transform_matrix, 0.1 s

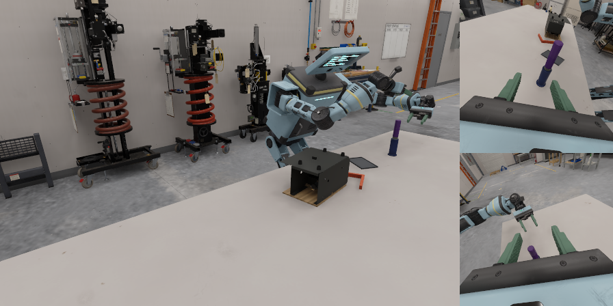R 593 98 374, 16 91 -38, 99 -17 0, 60. L 577 325 184, 16 -90 -40, -99 -17 0, 60. Base. Camera 1351 -1454 624, -79 50 -35, 54 84 -4
right matrix: 0.065 0.985 0.159 0.593 0.374 -0.171 0.912 0.098 0.925 0.000 -0.380 0.374; gripper: 0.060
left matrix: 0.067 -0.985 0.157 0.577 -0.393 -0.171 -0.904 0.325 0.917 -0.001 -0.398 0.184; gripper: 0.060
base: 0.000 0.000 0.000

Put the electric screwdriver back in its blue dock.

done
